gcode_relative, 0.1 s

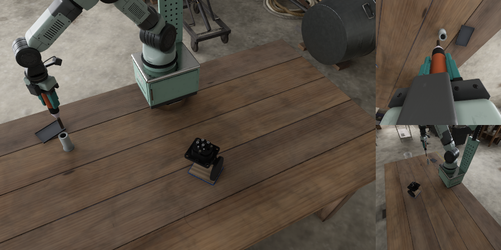R 122 -509 300, 0 0 -100, -72 -69 0, 34. Camera 1028 -410 1113, -57 29 -77, 44 90 2

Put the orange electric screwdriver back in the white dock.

G91 G1 X-3.3 Y-2.7 Z-16.0 A0.2 B-0.2 C-0.4 S0.0
